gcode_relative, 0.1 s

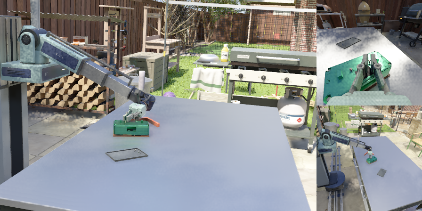R 647 -217 78, -20 -97 -16, -98 20 4, 6. Base. Camera 1143 -1907 555, -20 95 -23, 98 21 5

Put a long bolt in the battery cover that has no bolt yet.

G91 G1 X0.0 Y0.0 Z-0.7 A0.0 B0.0 C0.0 S0.2
